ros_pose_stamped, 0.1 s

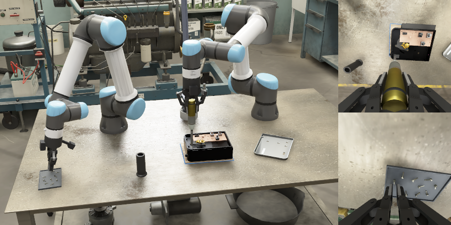R 453 -703 40, 5 -21 -98, 97 24 -1, 8. L 461 -70 268, 0 0 -100, -2 100 0, 37. Camera 2127 -376 1045, -90 11 -43, 14 99 -3
right_pose: {position: {x: 0.4528, y: -0.7029, z: 0.0398}, orientation: {x: 0.613, y: 0.782, z: -0.069, w: 0.084}}
right_gripper: {position: 0.0080}
left_pose: {position: {x: 0.4610, y: -0.0697, z: 0.2681}, orientation: {x: -0.008, y: 1.000, z: -0.001, w: 0.002}}
left_gripper: {position: 0.0368}

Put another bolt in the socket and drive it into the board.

right_pose: {position: {x: 0.4528, y: -0.7030, z: 0.0322}, orientation: {x: 0.613, y: 0.782, z: -0.069, w: 0.085}}
right_gripper: {position: 0.0090}
left_pose: {position: {x: 0.4614, y: -0.0696, z: 0.2612}, orientation: {x: -0.008, y: 1.000, z: -0.002, w: 0.003}}
left_gripper: {position: 0.0273}
